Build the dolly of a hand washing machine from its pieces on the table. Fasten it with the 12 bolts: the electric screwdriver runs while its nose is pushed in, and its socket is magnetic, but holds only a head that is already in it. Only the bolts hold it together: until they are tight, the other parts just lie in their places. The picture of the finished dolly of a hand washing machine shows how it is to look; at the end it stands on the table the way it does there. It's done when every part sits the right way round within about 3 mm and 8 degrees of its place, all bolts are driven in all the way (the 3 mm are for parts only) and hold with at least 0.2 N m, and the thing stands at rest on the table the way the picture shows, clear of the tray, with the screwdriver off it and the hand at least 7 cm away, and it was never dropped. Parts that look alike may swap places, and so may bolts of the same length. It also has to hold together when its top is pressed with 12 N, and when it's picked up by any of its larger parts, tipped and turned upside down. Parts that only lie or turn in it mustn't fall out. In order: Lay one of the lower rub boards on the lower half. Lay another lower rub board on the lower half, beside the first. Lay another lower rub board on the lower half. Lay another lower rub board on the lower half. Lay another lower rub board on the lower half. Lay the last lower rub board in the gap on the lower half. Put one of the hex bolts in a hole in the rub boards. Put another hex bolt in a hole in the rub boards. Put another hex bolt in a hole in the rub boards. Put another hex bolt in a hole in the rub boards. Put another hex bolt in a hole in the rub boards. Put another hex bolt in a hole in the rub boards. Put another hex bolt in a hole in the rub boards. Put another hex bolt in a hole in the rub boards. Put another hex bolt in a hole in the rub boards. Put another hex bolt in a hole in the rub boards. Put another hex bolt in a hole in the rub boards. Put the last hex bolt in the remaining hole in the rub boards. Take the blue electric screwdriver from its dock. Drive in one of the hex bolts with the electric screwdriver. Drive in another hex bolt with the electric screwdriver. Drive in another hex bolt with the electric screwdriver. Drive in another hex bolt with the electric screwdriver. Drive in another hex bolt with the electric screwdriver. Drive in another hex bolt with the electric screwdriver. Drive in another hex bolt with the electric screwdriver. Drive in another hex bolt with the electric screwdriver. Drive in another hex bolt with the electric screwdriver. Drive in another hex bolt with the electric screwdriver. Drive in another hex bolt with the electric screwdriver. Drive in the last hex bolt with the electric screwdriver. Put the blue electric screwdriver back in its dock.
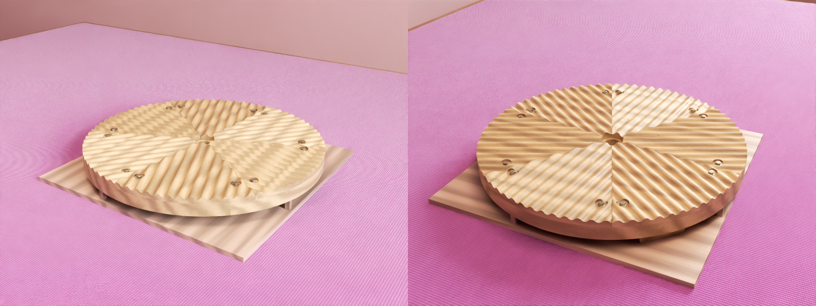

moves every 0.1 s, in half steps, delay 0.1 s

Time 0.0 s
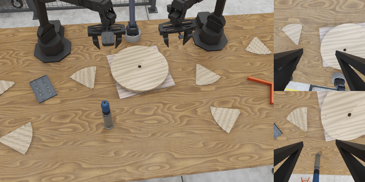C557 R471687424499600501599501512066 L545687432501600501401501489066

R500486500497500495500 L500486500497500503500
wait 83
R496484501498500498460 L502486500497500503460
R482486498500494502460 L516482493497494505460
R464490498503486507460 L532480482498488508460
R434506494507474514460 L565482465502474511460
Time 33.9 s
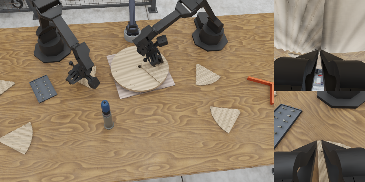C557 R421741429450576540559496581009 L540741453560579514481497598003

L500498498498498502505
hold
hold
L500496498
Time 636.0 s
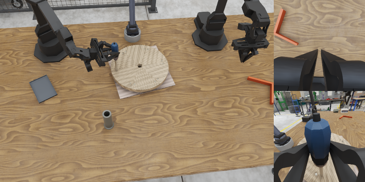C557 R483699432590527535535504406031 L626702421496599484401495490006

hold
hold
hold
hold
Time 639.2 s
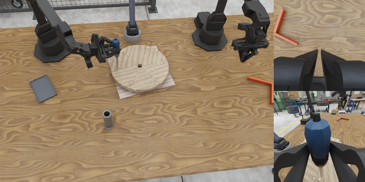C557 R487690427591528530529505405031 L626702421496599484401495490006

R591468397501542496500
R583478405499540494500
R567486424499532494500
R543486450497522493500
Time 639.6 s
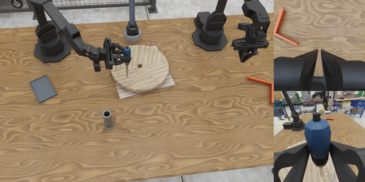C557 R499690413595529510509506401031 L626702421496599484401495490006

R525480470
hold
R508472491497502493500
hold
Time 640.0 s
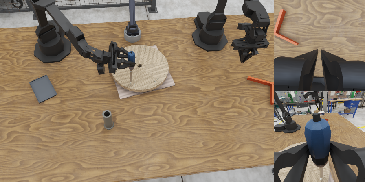C557 R502691410596529506504507400031 L626702421496599484401495490006

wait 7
R500466502495500493500
R496462507
R494466511493502492500
R491474512
R492480510
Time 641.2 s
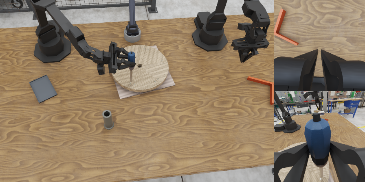C557 R502692410596529506504507400031 L626702421496599484401495490006

R494484509495502493500
R499486504497502493500
R502490500499502496500
R502490498
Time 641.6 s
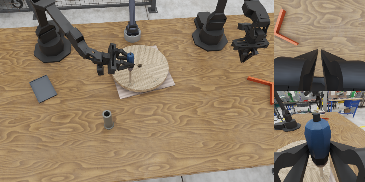C557 R501695411596529505503506400031 L626702421496599484401495490006

R502492498
R502494498
R500494498
R500494498500500498500
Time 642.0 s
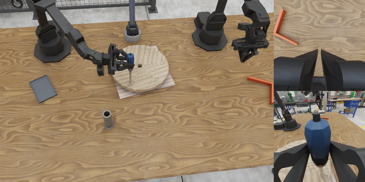C557 R501696411596529505503506400031 L626702421496599484401495490006

R500494498
R503490497
R503486495499500496500
R504486493
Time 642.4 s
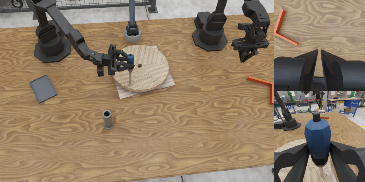C557 R501697411596529505504506400031 L626702421496599484401495490006

R504484493
hold
R505484495
hold
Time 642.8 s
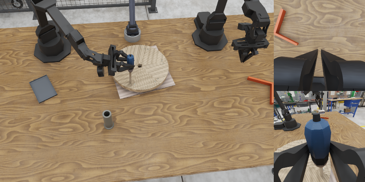C557 R501697411596529505503507400031 L626702421496599484401495490006

hold
hold
hold
R502488498
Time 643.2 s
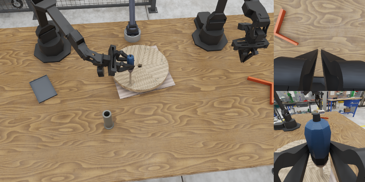C557 R501697410596529505503507400031 L626702421496599484401495490006

R500490500498500498500
R498496500
R498500500
R498508500498498500500
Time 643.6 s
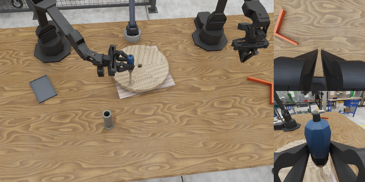C557 R501697410596528505503507400031 L626702421496599484401495490006

R498516502497498503500
R498522502
R498524502497498505500
R496526501
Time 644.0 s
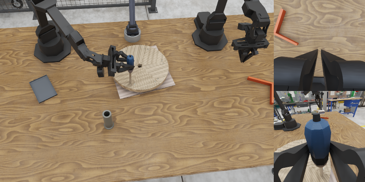C557 R501698410596528505503507400031 L626702421496599484401495490006

hold
R496524499
hold
R496524499
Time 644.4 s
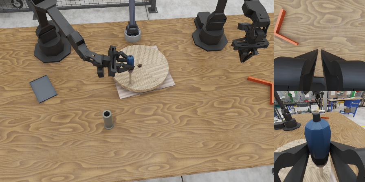C557 R501698410596528505503507400031 L626702421496599484401495490006

hold
hold
hold
hold
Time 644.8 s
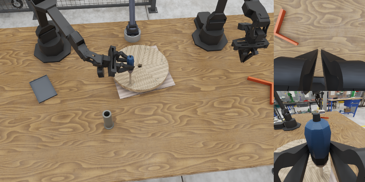C557 R501698410596528505503507400031 L626702421496599484401495490006

R496524499
hold
hold
hold
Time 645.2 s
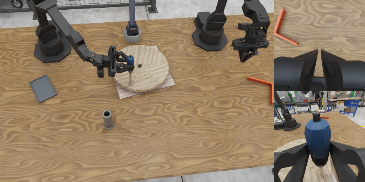C557 R501698410596528505503507400031 L626702421496599484401495490006

hold
R496524499
hold
hold
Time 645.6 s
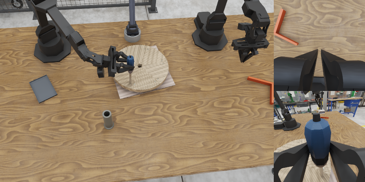C557 R501698410596528505503507400031 L626702421496599484401495490006

R496526499
hold
R496526501
hold
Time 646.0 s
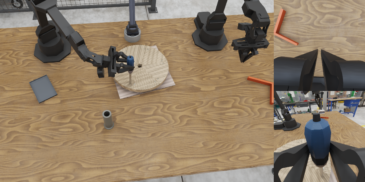C557 R501699410596528505503507400031 L626702421496599484401495490006

hold
hold
hold
R496524501
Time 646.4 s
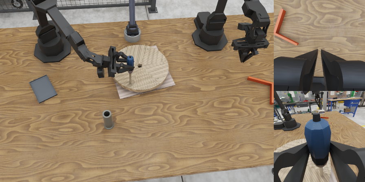C557 R501699410596528505503507400031 L626702421496599484401495490006

hold
R496524501
hold
hold
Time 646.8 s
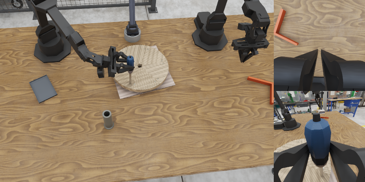C557 R501699410596528505503507400031 L626702421496599484401495490006

hold
hold
R496524499
hold
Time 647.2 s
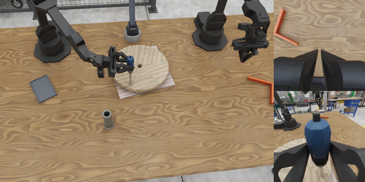C557 R501699410596528505503507400031 L626702421496599484401495490006

hold
hold
R496524501
hold
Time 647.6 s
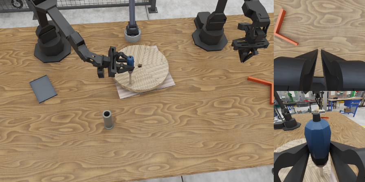C557 R501699410596528505503507400031 L626702421496599484401495490006

hold
hold
hold
hold
hold
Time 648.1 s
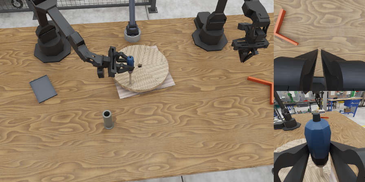C557 R501699410596528505503507400031 L626702421496599484401495490006

hold
hold
R496516501497500505500
R498504502495500503500
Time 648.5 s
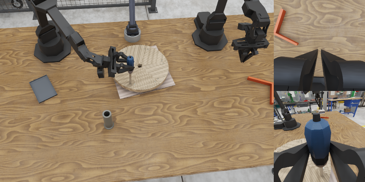C557 R501699410596528505503507400031 L626702421496599484401495490006

R498490502494500501500
R498476502492500498500
R500466500493500496500
R500460500493500494500
R502452498493500492500
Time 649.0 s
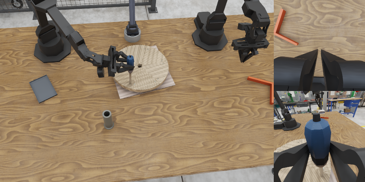C557 R501698411596528505503506400031 L626702421496599484401495490006

R502448498
R502442498494500491500
R500436498
R501428496
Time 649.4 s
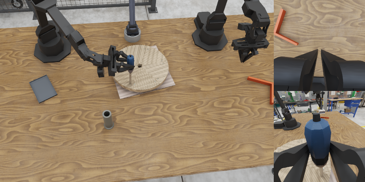C557 R501698411596529505504506400031 L626702421496599484401495490006

R500418498
R500414502494500489500
R499418504
R499428504
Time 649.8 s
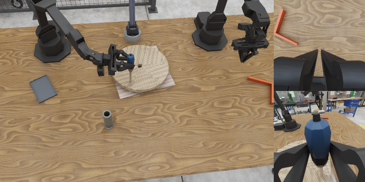C557 R501694410596528505503507400031 L626702421496599484401495490006

hold
hold
hold
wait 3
R508448500494500491500
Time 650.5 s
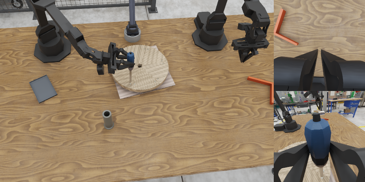C557 R501693411596528505504507400031 L626702421496599484401495490006

R522458494497500493500
R533462489497498495500
R542468484
R536474485
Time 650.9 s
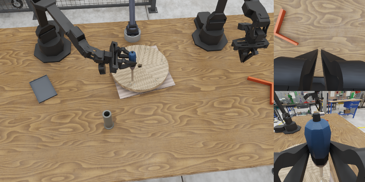C557 R504691410596528506504507400031 L626702421496599484401495490006

R525472489
R513472495497500495500
hold
hold
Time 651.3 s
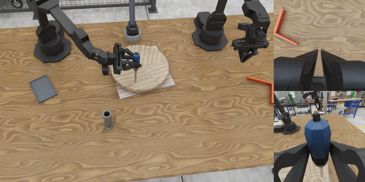C557 R507691409596528507505507400031 L626702421496599484401495490006

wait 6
R504474499
R502482500
R500488502
R499496504
R497502503498502498500
R497502503
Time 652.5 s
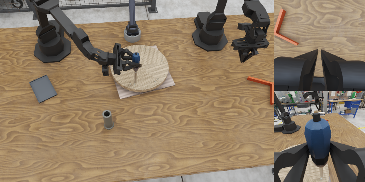C557 R506692409596528507505506400031 L626702421496599484401495490006

R498500502
R500494500
R502492500
R502490498
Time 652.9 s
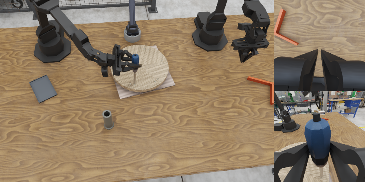C557 R506695409596529506505506400031 L626702421496599484401495490006

R502490498
R502492498
R502492498
R500494500
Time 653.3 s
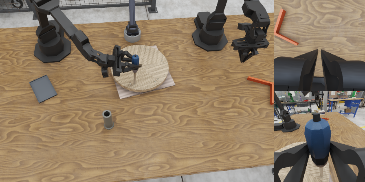C557 R506696409596529506505506400031 L626702421496599484401495490006

R500490500498500498500
R498480502497500497500
R497472505495500495500
R497468505
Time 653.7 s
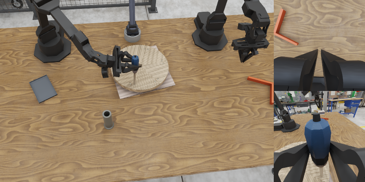C557 R506696409596529506504507400031 L626702421496599484401495490006

R496466507493500494500
hold
hold
R498468502
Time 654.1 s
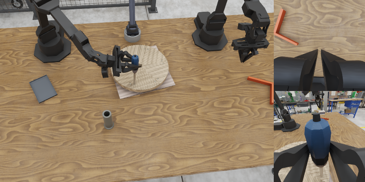C557 R506696409596528506505505400031 L626702421496599484401495490006

R498470502
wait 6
R496470501497500495500
R496474501499500496500
R495484497503502497500
R495492495
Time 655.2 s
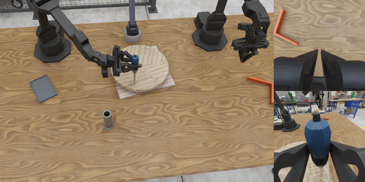C557 R506696409596528506505505400031 L626702421496599484401495490006

R496490489501502496500
R500486490498500498500
R501480496497500497500
R501472504499500496500
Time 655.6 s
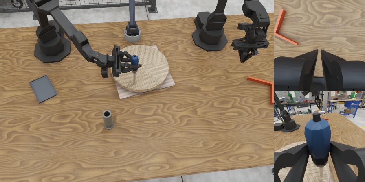C557 R505697409596528506504507400031 L626702421496599484401495490006

R502464509
R501460513
R498460512
R494460509497500493500
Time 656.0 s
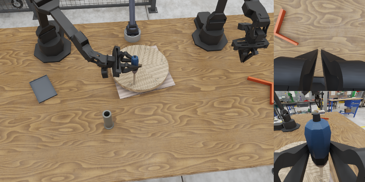C557 R505697409596529506504506400031 L626702421496599484401495490006

R492460507
R491460504
hold
hold
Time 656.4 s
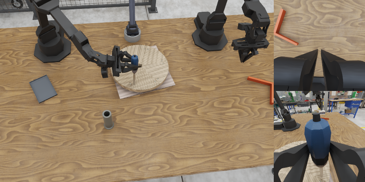C557 R505697410596528506505505400031 L626702421496599484401495490006

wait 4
R494464501
R498474498
R501482494501502496500
R504484493
R504488493
R504492491
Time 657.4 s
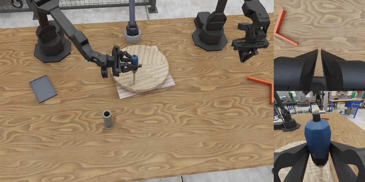C557 R505697410596528506505505400031 L626702421496599484401495490006

R502500492500500498500
R501512496500500502500
R498520498499498504500
R498522500
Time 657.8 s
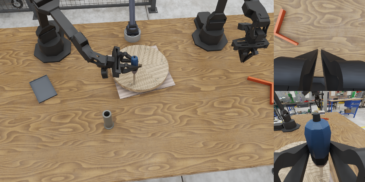C557 R505697409596528506504507400031 L626702421496599484401495490006

R498524500
R496524499499500506500
hold
R498524500
